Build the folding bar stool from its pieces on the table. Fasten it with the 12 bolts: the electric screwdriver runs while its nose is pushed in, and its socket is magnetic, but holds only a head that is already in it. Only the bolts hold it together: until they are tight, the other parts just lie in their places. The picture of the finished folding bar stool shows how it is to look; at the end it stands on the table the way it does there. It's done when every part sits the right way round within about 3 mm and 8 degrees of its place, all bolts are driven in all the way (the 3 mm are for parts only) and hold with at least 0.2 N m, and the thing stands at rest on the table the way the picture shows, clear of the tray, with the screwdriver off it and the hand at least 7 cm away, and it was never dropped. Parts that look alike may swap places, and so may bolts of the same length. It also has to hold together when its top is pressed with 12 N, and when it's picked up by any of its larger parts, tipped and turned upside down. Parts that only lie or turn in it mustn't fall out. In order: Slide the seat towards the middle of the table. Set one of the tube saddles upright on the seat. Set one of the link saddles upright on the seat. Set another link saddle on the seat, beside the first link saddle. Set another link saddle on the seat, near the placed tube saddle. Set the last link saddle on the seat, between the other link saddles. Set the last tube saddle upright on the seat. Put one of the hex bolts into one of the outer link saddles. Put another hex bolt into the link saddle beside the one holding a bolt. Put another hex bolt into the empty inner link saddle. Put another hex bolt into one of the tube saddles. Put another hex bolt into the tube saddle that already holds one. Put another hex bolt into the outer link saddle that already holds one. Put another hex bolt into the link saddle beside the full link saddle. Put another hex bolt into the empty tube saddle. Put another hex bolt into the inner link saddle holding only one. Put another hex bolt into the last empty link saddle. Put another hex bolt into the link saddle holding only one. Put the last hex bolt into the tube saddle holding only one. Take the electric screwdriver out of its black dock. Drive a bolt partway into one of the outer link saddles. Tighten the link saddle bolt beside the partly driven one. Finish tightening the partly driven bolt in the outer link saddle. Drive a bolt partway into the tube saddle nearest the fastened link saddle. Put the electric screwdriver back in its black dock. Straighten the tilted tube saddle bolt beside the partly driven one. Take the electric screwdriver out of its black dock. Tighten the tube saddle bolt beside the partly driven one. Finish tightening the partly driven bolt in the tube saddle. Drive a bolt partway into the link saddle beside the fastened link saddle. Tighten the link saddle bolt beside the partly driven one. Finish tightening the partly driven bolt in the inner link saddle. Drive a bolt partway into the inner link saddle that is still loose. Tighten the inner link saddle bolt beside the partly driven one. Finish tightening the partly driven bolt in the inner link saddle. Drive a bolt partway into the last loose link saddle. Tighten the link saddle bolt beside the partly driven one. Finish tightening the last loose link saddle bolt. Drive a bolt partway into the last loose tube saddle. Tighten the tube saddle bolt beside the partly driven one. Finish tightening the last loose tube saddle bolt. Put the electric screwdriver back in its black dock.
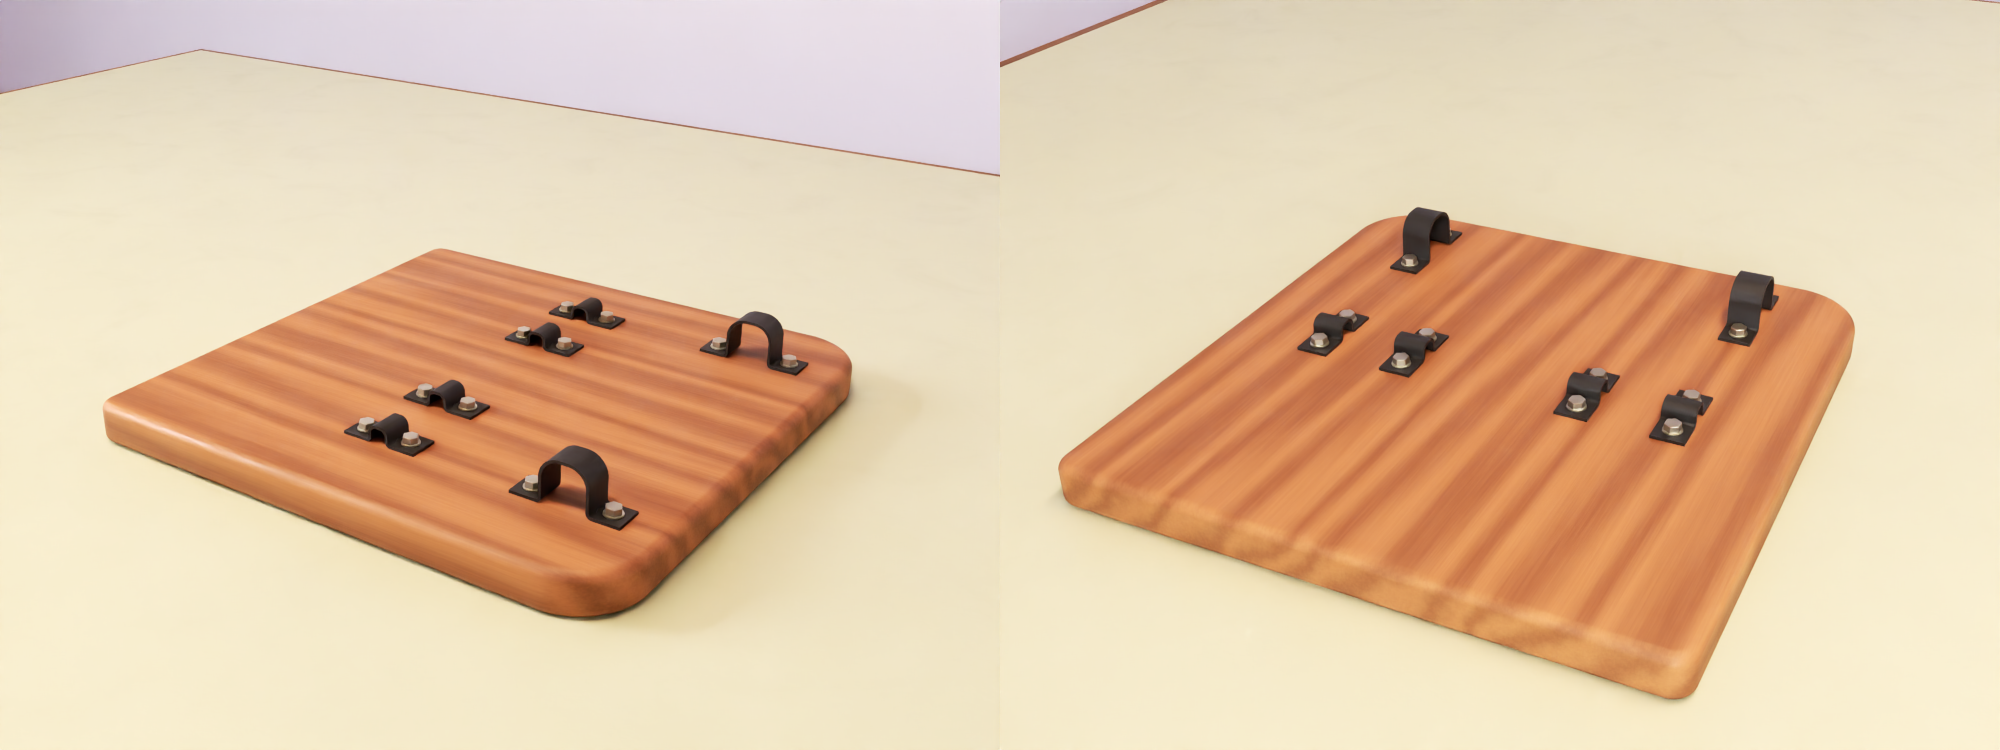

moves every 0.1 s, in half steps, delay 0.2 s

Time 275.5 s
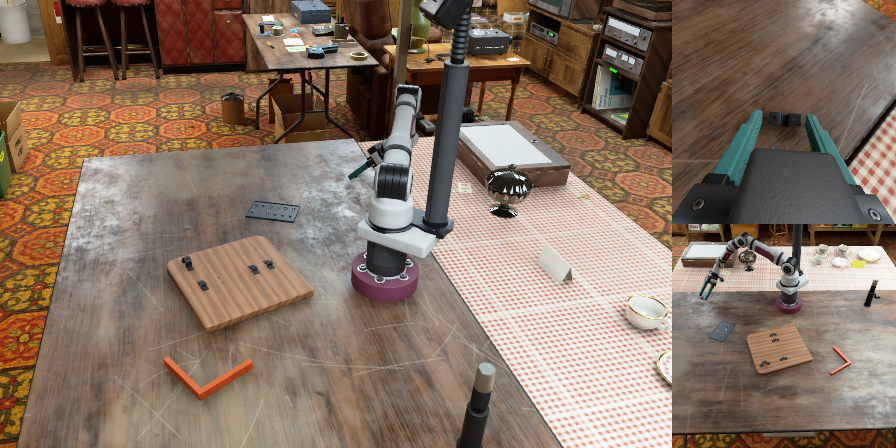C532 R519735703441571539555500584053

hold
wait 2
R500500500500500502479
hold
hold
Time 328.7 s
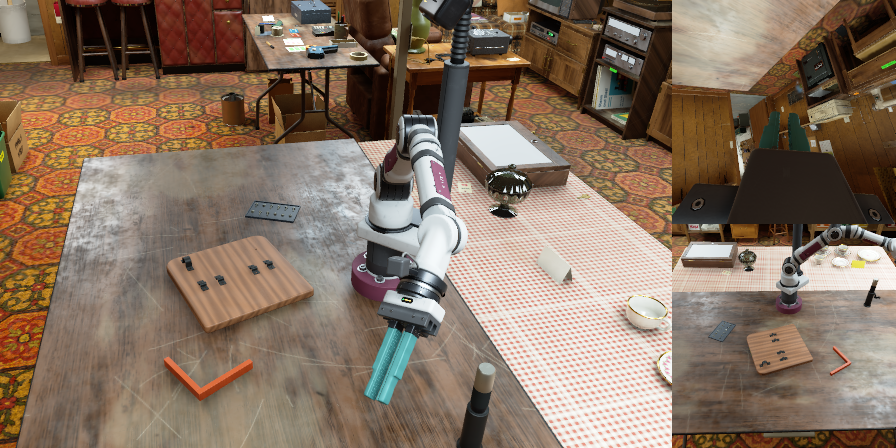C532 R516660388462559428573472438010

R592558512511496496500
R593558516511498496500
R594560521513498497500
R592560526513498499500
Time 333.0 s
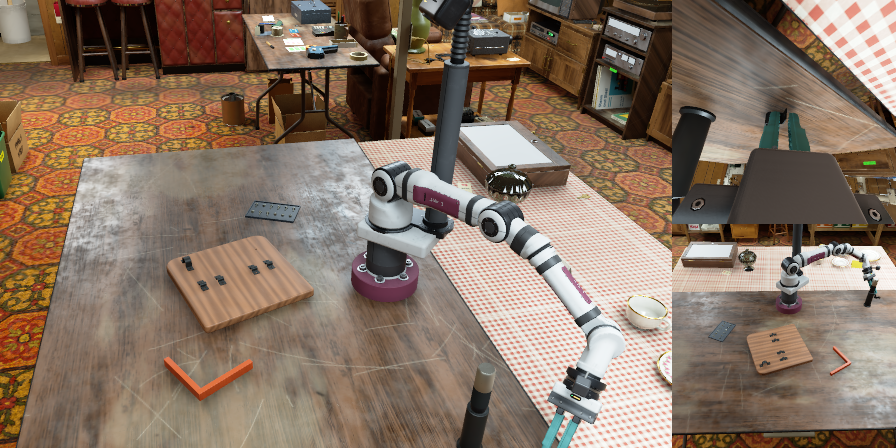C532 R595734419459577451577500436010

hold
hold
hold
R500500500500500502490
hold
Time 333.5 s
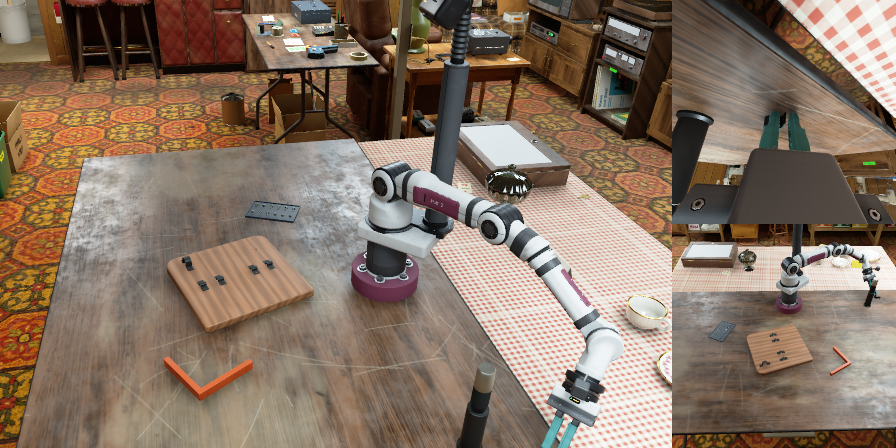C532 R595735419459577450577499436010

R500500500500500500500
hold
hold
hold
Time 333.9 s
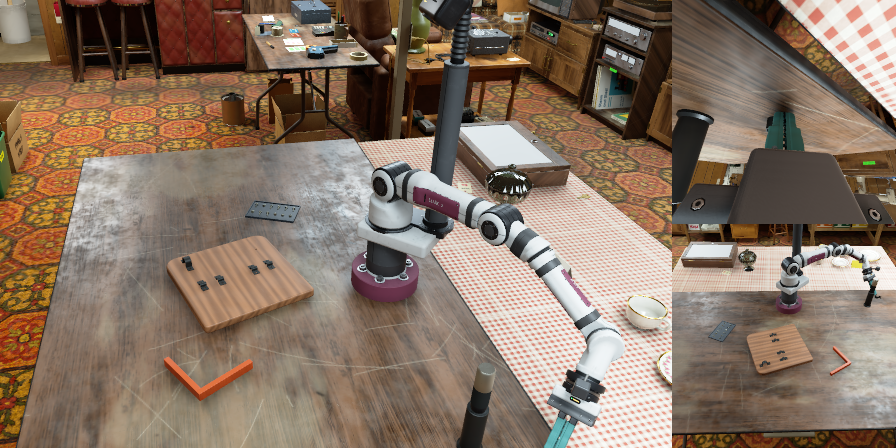C532 R595735419459577450577500436001

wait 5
R500492500
R500478500
R500476500
hold
hold
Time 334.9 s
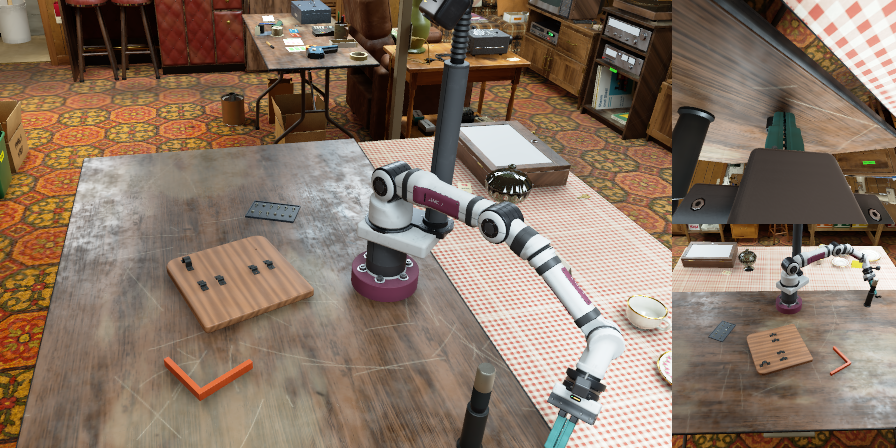C532 R595733419459577450577500436001

hold
hold
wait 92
R500492500
R500482500
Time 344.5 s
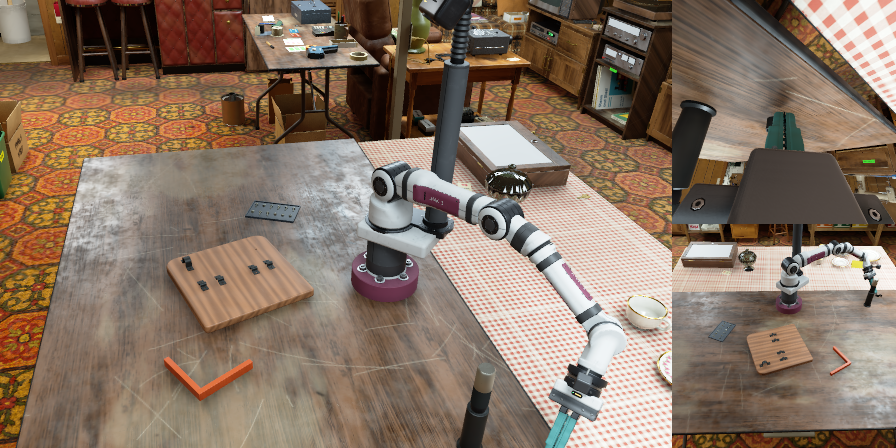C532 R595732419459577450577500436001

R497468497
R492454492498502498500
R477438485495506497500
R460428475491512494500
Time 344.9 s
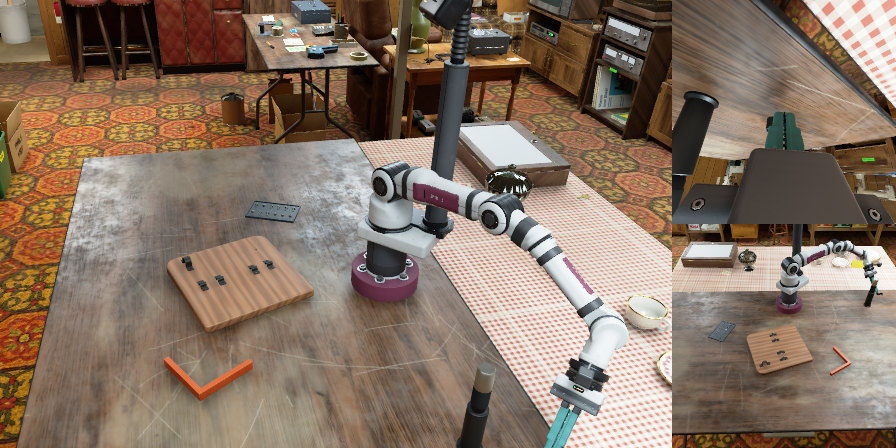C532 R594727418459577450577499436001

R446422468489514494500
R440420466487516493500
R434422465487516493500
R430422466487516493500
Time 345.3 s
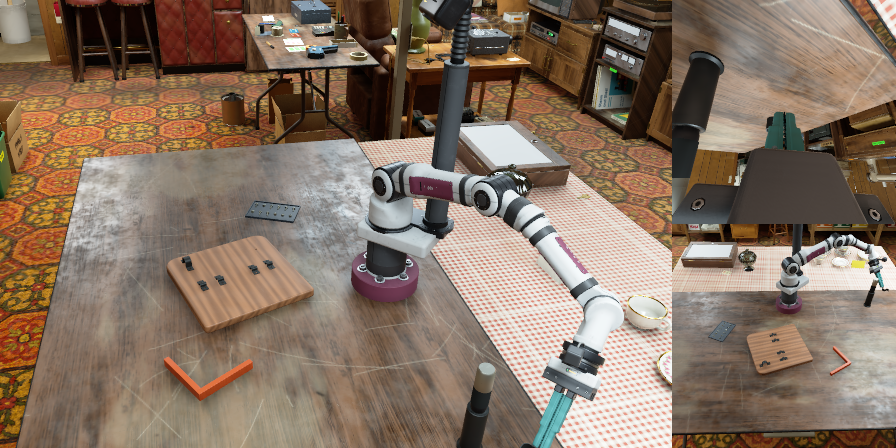C532 R585711413459575448571491430001

R427424468485518493500
R425430469485518493500
R422432471485518495500
R420432474485518495500
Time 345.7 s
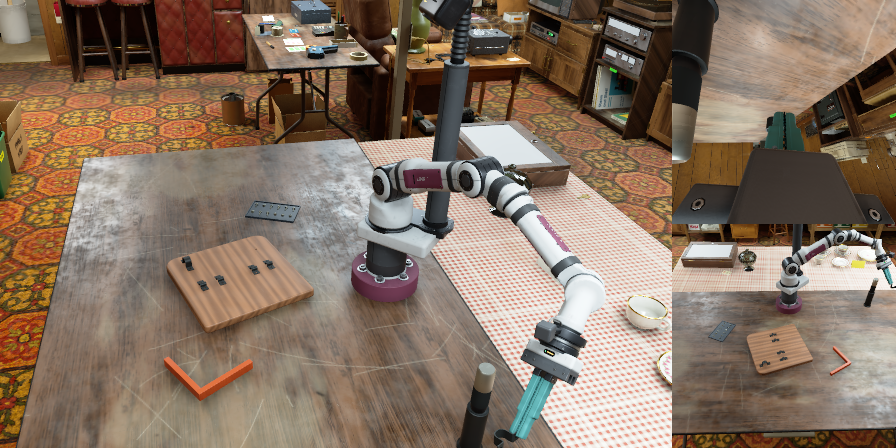C532 R571695406457573446561480424001

R415432477483518494500
R413434479483518494500
R412436483485518495500
R410438489484518497500
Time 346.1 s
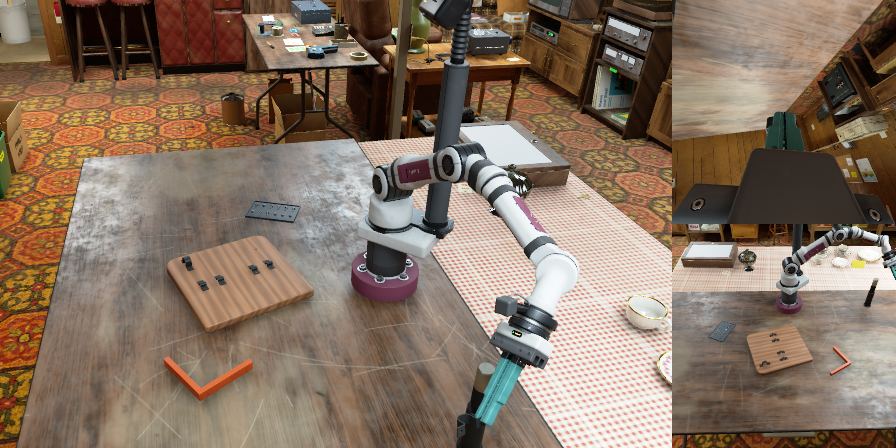C532 R553681401454569444550468420001

R408442492484518497500
R405446495486520497500
R403450501486520497500
R404452508488520499500
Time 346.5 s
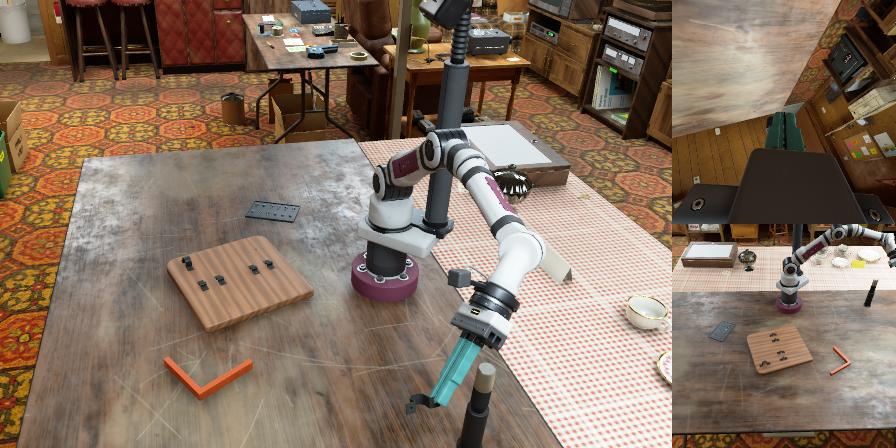C532 R534668398449564443538457418001

R403458514488520499500
R402460517490520500500
R400464525490520500500
R399470531492520498500
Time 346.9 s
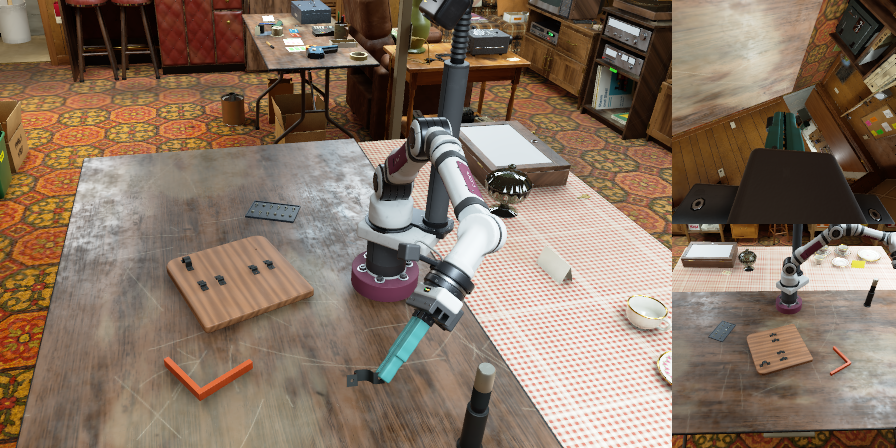C532 R513659400442560445525449418001

R400478537494520499500
R401484542496522501500
R401492548498522502500
R404498557498522500500
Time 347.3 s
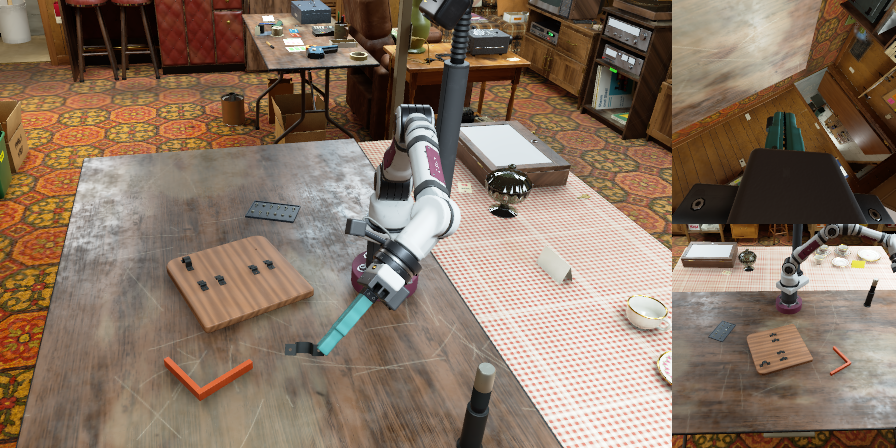C532 R492653407436558450513444418001

R409504562500520500500
R412508567502520500500
R417514570504520499500
R422522575505522497500
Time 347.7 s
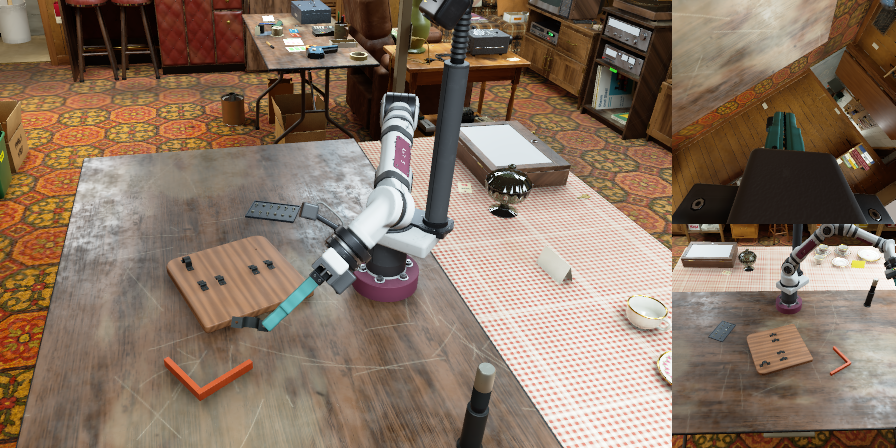C532 R472653419429558459501443418001

R429528581507522497500
R435534584509520498500
R440538585509520498500
R449542585509520496500
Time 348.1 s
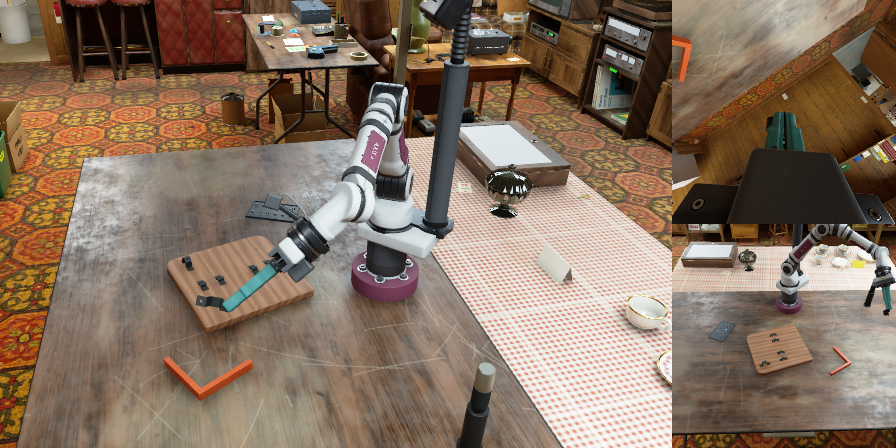C532 R456658435425560472488446417001

R454544586511518494500
R458548589511518494500
R462554590512518492500
R465558593514518493500
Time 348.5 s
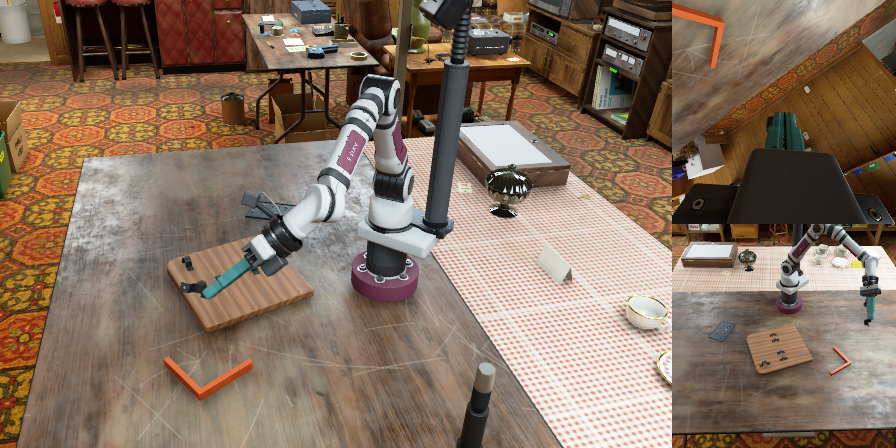C532 R445666453425564485476452416001

R471560596514518493500
R475562597514518491500
R479564596515518489500
R485566595515516489500
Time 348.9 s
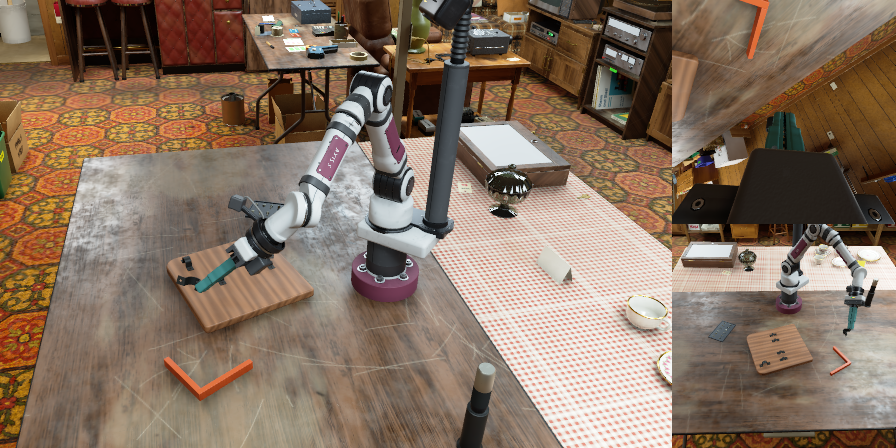C532 R437679473427568500463460416001

R493566597515516489500
R500566594515516487500
R507568592517516487500
R511570588518516485500
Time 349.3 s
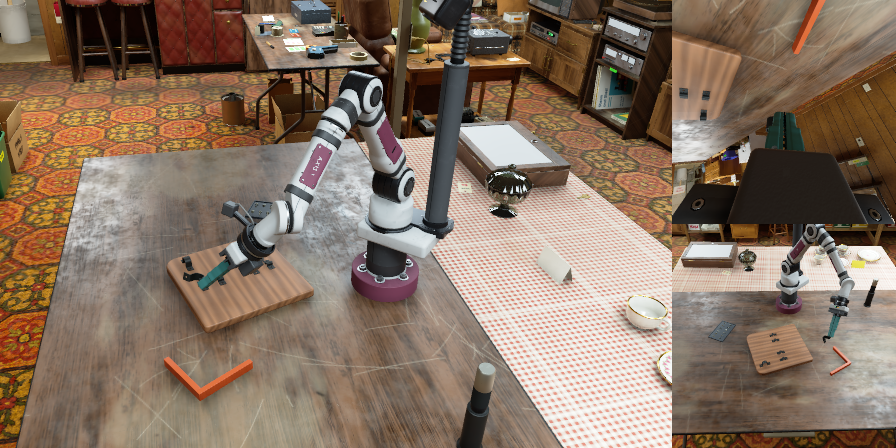C532 R435692493433573515451472418001

R516574585516516485500
R519576582516514485500
R521576574516512485500
R523572564513510487500
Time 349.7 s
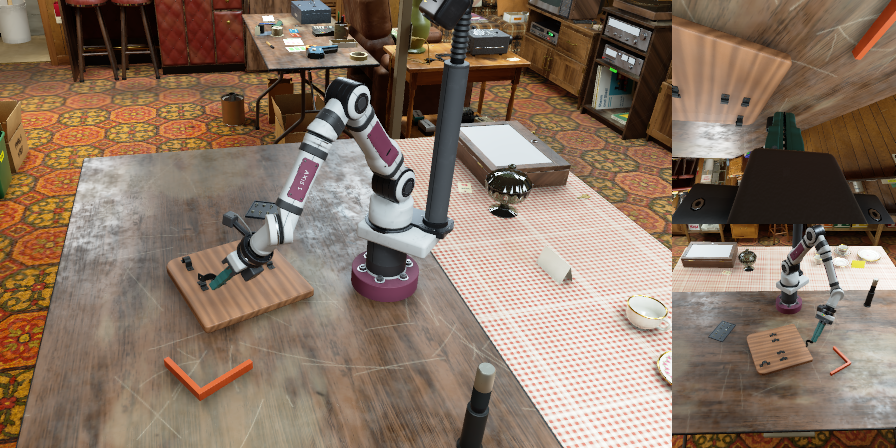C532 R437707512443577530440486421001

R519564543510508490500
R513556523506504493500
R508538510
R503516503500500498500
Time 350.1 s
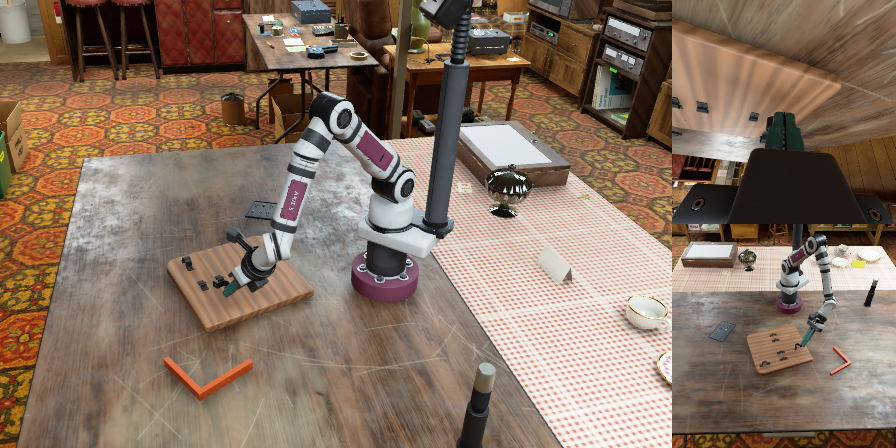C532 R441722523452578540434498425001

hold
hold
hold
hold
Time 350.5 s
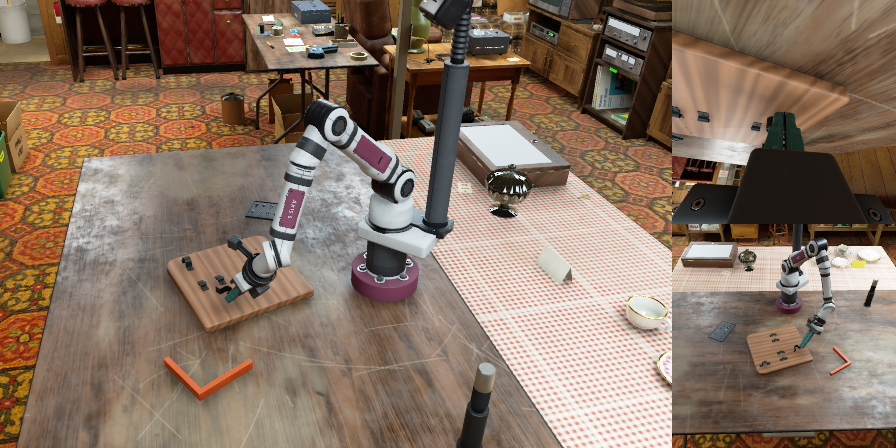C532 R441725524453579540434499425001

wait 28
R500504502
R501514504
R501520504500502498500
R502520502
R500514500498500500500
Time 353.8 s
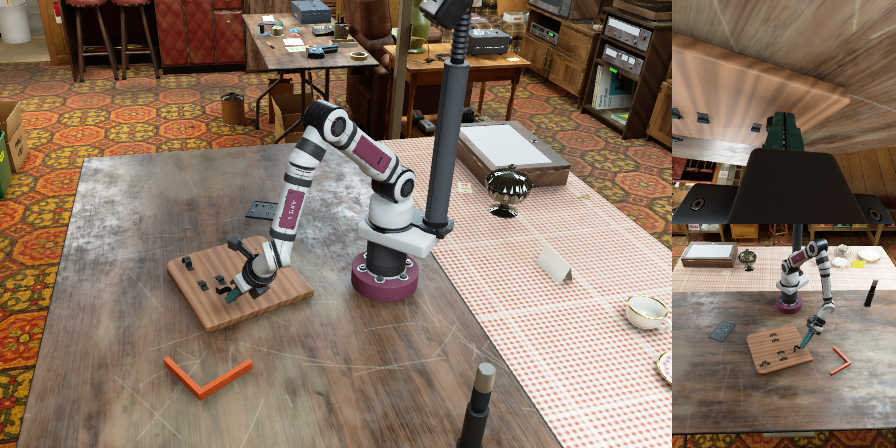C532 R441726524453579540434499425001

hold
hold
hold
hold
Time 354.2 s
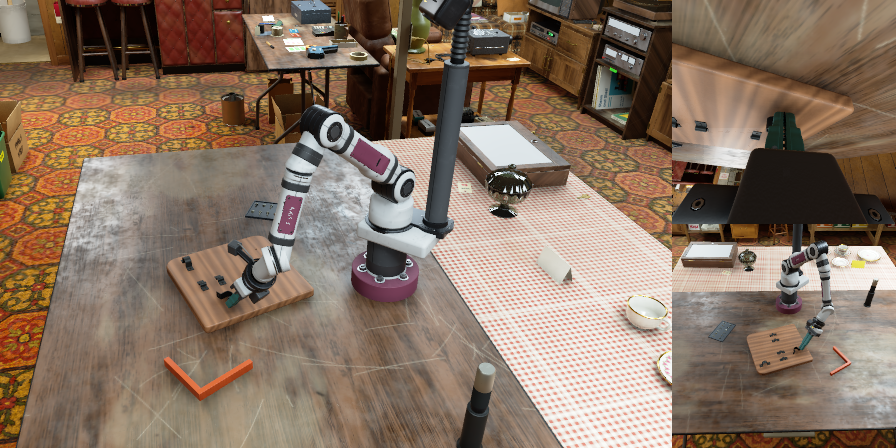C532 R442729525454579540434499425001

hold
R500500500500500500514
R500500500500500500508
hold
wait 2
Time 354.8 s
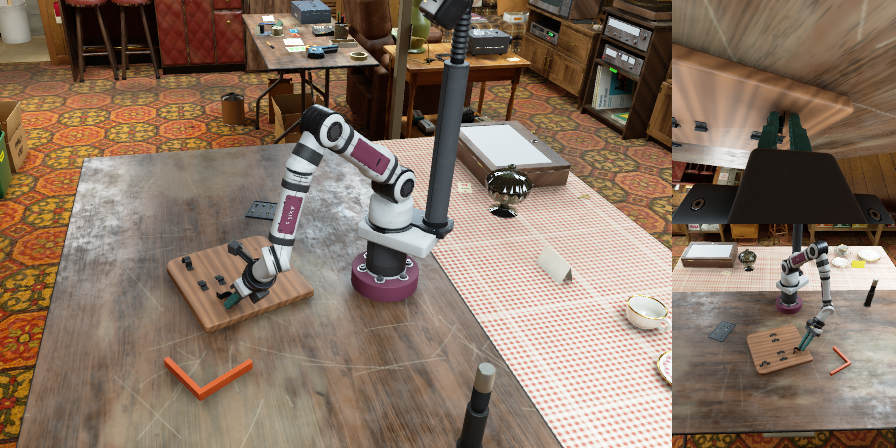C532 R442729525454579540434499425008

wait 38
R503488497
R508474493
R508466492
R508466492
R503470495499494496500
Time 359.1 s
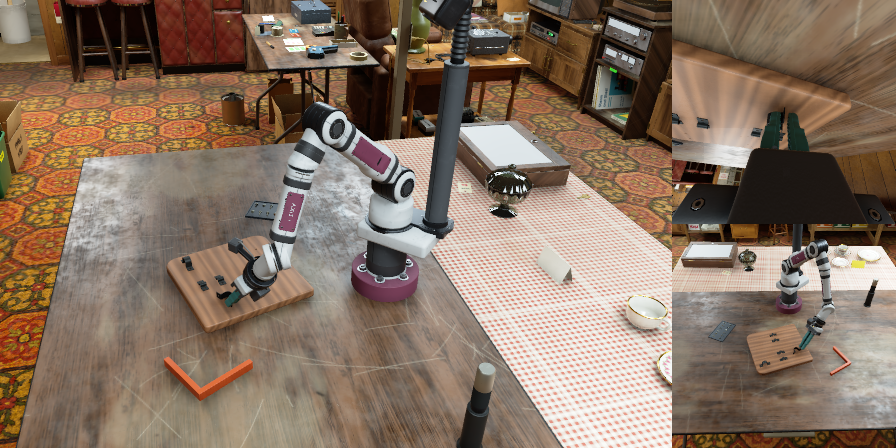C532 R442727524454579540434499425008

R498478498496486491529
R491488502493474484500
R484494507490464479500
R482496508488458479500
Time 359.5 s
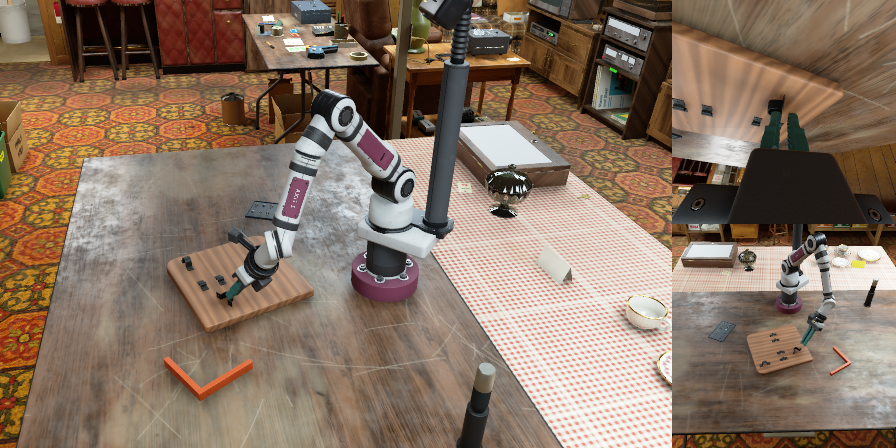C532 R443720523454581536437500422011

R484494507487452483500
R487494505488448487500
R487492505490448492500
R490492508488448497500
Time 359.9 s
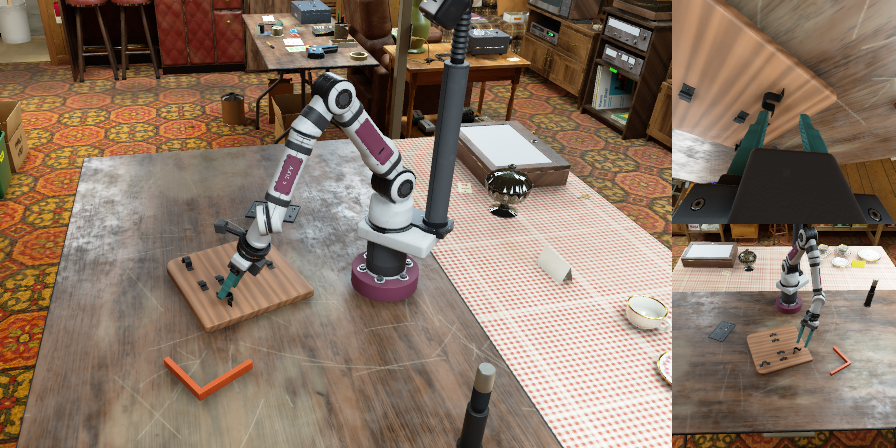C532 R440720524459590517463500407037

R490492508489448502500
R492492507493458505500
R497496505495472503500
R500500502498486502500
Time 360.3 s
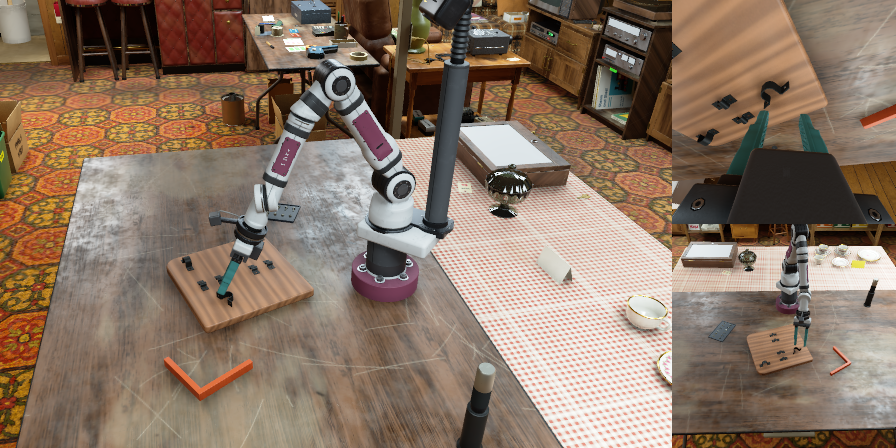C532 R437718525459591494501493400037

R502500500
hold
hold
hold
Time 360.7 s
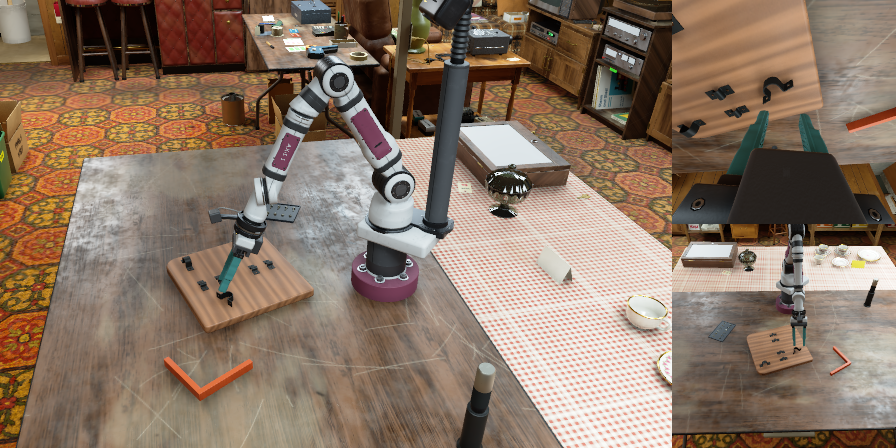C532 R437718526460591486514491401037

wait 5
R500500500500500500500
R500502500
R508508502498490498500
R516516503497478495500
R521520507493468496500
R525520508490464498500
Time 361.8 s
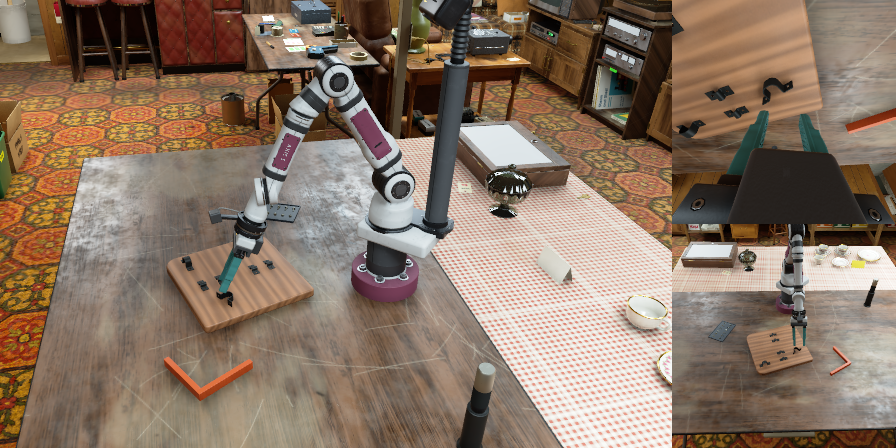C532 R437718526461591485516491402037

R521514507489462504500
R517508506488462510500
R511504505488462516500
R505500505489466520500
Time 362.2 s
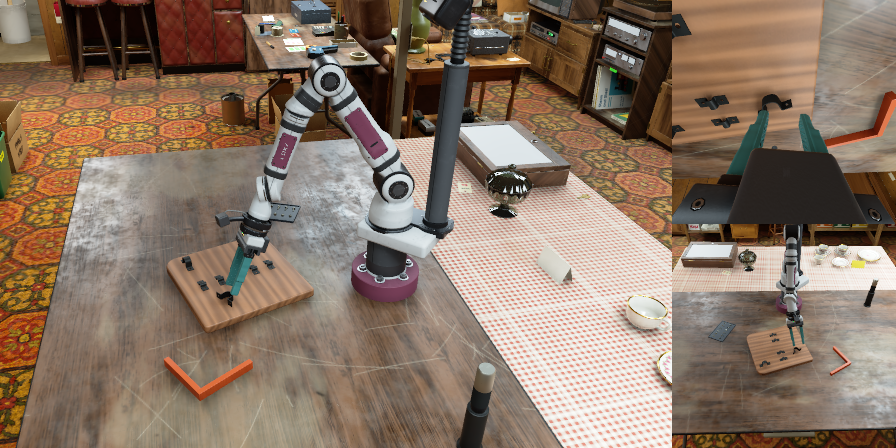C532 R442722527467590471540485410037

R498494510491470525500
R495488515492472529500
R490488516493476531500
R486492515495482532500
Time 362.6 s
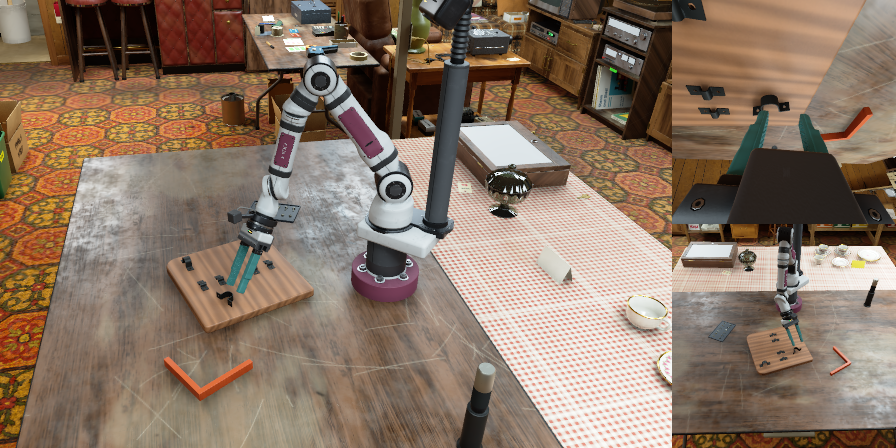C532 R443722528464582455563486424037

R486508509499490522500
R487522501499496512500
R493520496501498504500
hold
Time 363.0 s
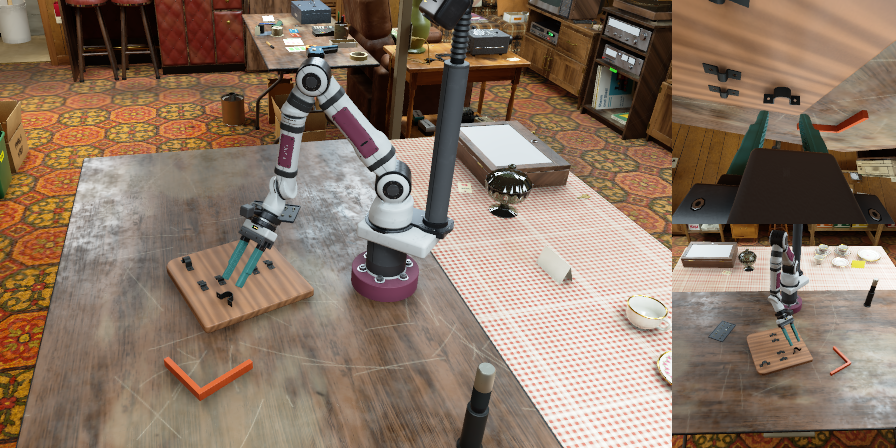C532 R440720531455572447574497433037

hold
hold
hold
hold
hold
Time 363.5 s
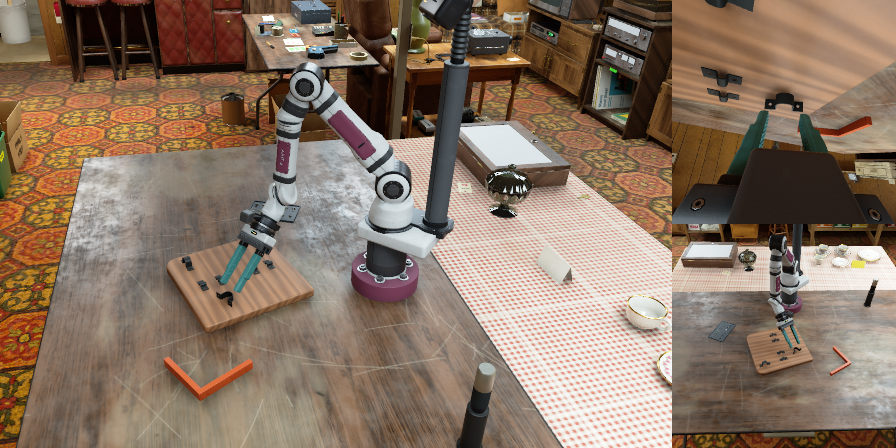C532 R440723530454571447575499434037

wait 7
R500502500
R498510498
R495518495
R493524494500500502500
R493524494
R493520494
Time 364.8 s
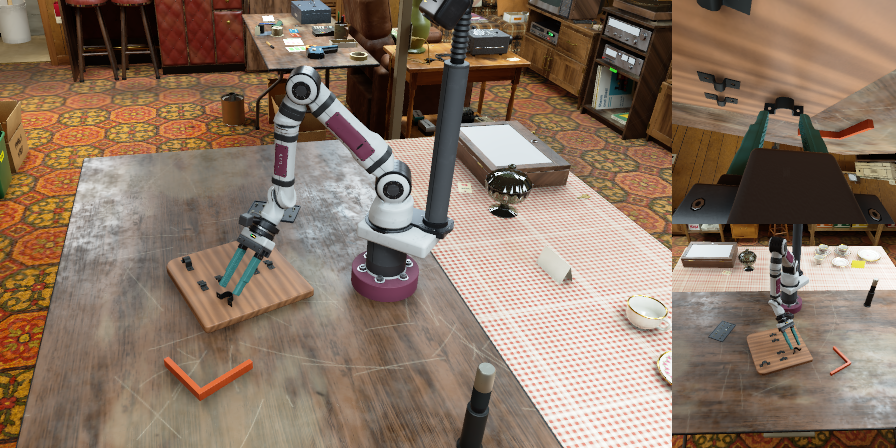C532 R439725530454571447575499434037

R495514497
R498508498
hold
hold
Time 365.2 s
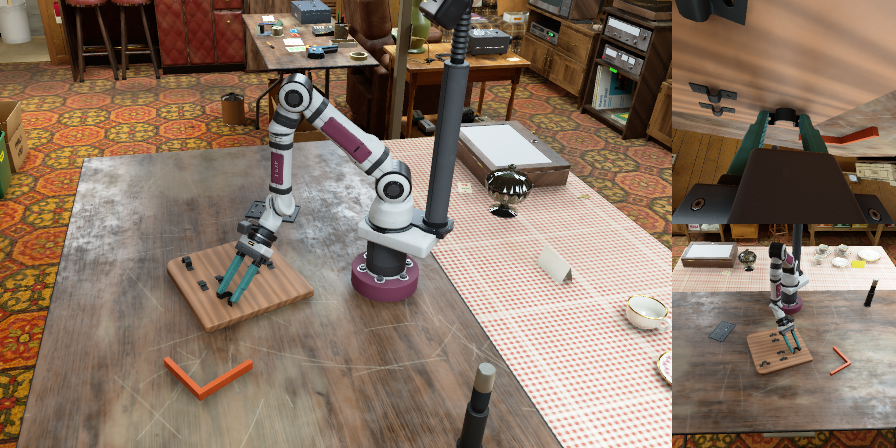C532 R438729529453571447575500434037

hold
hold
R500500500500500500479
hold
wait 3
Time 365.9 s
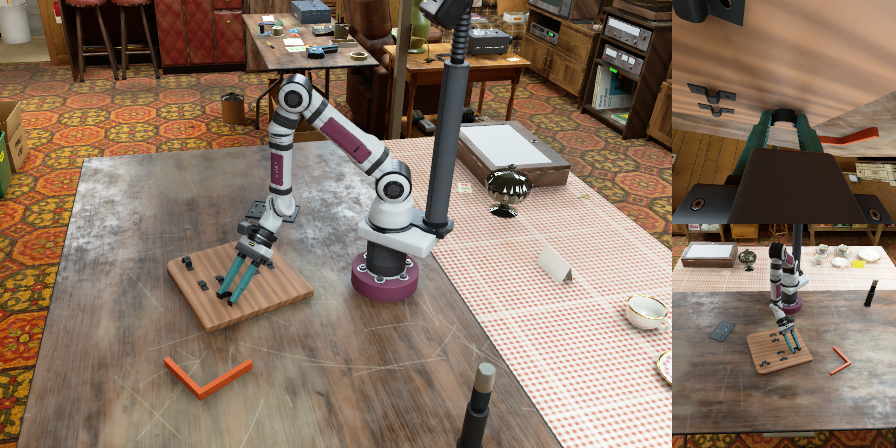C532 R438729529453571447575500434025

hold
R500500500500500500490
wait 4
R500492500
R500478502
R500478502
hold
